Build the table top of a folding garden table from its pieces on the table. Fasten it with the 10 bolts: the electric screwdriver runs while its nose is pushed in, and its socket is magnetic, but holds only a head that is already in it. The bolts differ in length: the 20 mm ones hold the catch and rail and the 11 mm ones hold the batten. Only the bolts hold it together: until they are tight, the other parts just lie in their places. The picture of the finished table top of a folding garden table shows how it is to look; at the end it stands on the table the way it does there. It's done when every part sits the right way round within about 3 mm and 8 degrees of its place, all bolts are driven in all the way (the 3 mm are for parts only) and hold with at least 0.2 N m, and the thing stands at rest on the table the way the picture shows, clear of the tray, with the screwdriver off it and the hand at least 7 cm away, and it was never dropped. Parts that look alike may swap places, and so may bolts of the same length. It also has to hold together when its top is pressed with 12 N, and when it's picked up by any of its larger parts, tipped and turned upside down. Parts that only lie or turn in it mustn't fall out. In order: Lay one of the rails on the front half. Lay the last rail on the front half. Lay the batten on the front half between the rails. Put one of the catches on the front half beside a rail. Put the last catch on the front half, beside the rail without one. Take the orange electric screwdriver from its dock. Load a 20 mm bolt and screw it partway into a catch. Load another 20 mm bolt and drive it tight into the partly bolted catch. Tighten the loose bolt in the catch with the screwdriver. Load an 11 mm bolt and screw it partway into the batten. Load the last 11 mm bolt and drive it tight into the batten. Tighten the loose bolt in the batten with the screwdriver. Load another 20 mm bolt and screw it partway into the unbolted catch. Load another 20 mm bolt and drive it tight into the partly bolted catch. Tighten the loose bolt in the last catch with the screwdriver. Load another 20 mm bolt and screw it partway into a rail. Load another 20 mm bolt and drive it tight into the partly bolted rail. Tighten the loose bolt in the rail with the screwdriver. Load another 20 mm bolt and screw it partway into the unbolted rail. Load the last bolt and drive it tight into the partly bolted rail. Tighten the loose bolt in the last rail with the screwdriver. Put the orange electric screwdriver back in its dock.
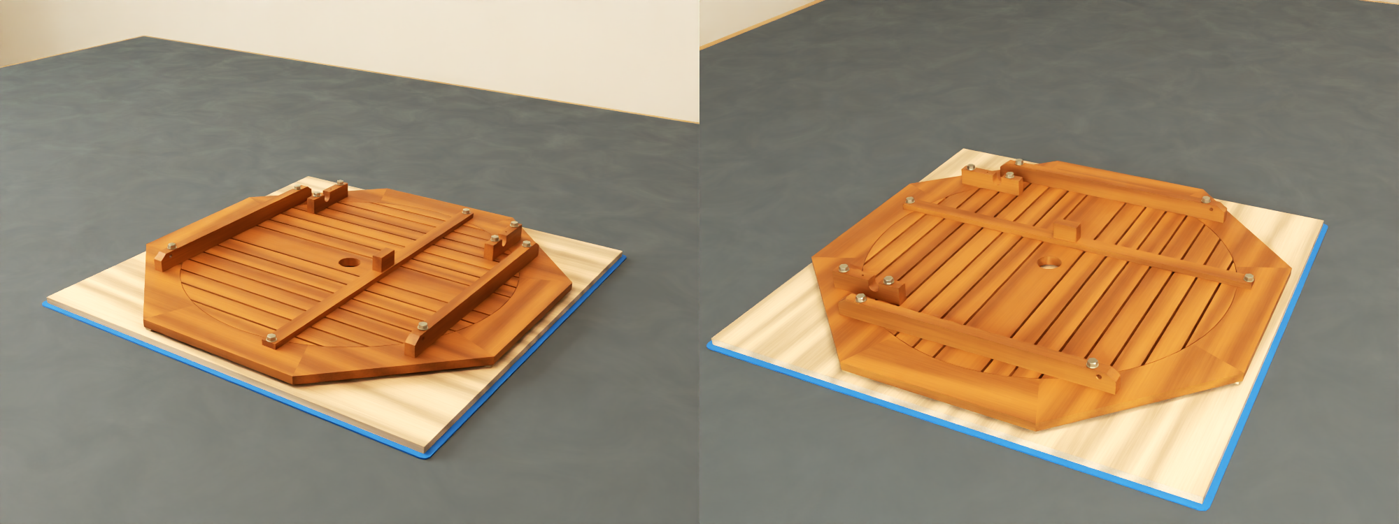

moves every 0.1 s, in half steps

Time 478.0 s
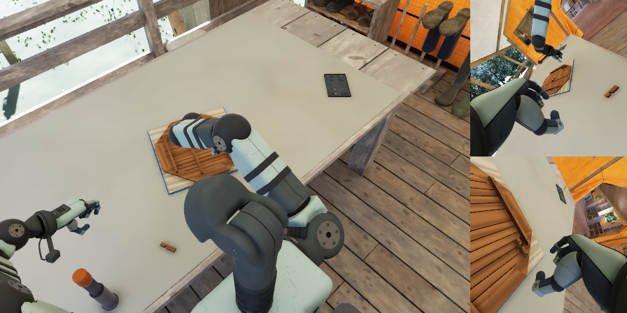C551 R479726437506599487584502555025t513514591i513566591m505537562r492534555e489643383 L394699359525595518452528417016t514481591i514441591m505464562r492466555e404630285

R487494474476470501500t501504499i501495500
R487496472475470503500i500495500
R487496472477472503500t500499500i500497500
R488496470478472501500t500500501
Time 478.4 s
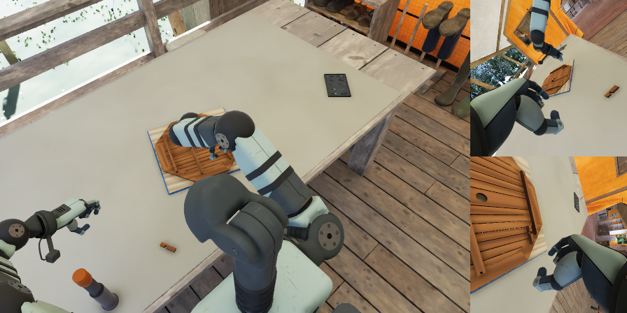C551 R475725431510595471570514570017t514518590i514559591m505537562r492534555e491639381 L394699359525595518452528417016t514481591i514441591m505464562r492466555e404630285

R487494472478470501500t500503500
R487496472477470503500t500502499i500498499m500500499
R487496472477470503500t500502499i500497499m500500497r500500498
R485496472477470503500
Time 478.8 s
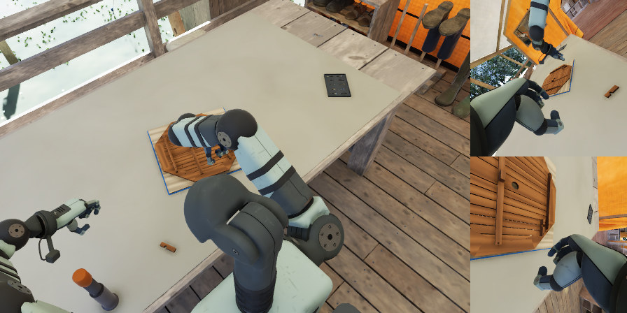C551 R473724425515590460555526580015t514520590i514557591m505537562r492534555e492637379 L394699359525595518452528417016t514481591i514441591m505464562r492466555e404630285

R486498470479470503500t500501500m500500497r500500498
R486498470479470503500i499502501m500500502r500500502
R487496472479470503500
R487498472479470503500i500502501
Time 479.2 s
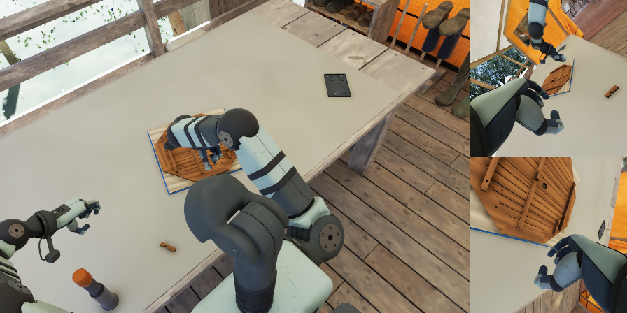C551 R469723418525583450532542585013t514521590i514557591m505537561r492534555e493635378 L394699359525595518452528417016t514481591i514441591m505464562r492466555e404630285

R487500472479468505500
R487500472481468506500
R487498472481470506500
R488498470481470506500
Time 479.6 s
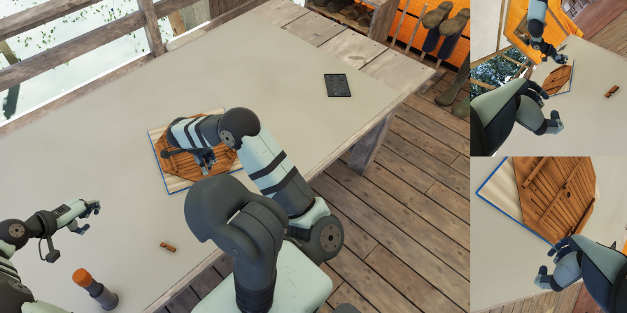C551 R466723412535576445510555583014t514521590i514558592m505537562r492534556e493634377 L394699359525595518452528417016t514481591i514441591m505464562r492466555e404630285

R488500470481468508500
R488500470483468508500
R488500470483468508500
R490500470483468508500
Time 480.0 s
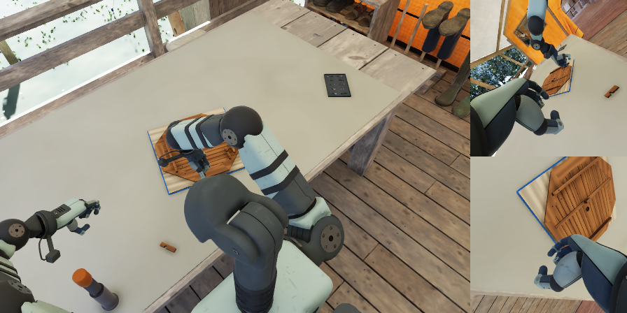C551 R463723406545570445488566574014t514521590i514558592m505537562r492534556e495632377 L394699359525595518452528417016t514481591i514441591m505464562r492466555e404630285

R490500470483468510500
R487498472485468510500
R487498472485468510500
R487498472485468510500
